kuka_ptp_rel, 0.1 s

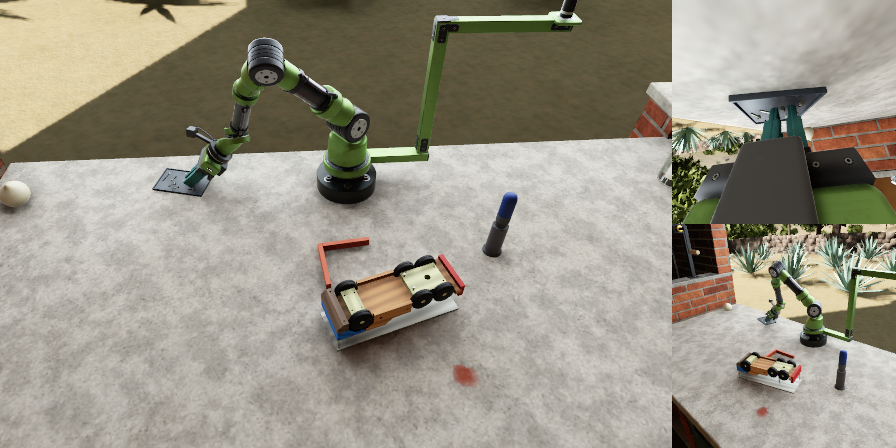R joints 55 40 -42 134 -16 -42 -126, -26 -445 781, -4 -70 -71, 100 -6 0, 12. Camera 1060 -115 1685, -70 6 -71, 7 100 1

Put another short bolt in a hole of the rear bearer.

GRIP(0.3)
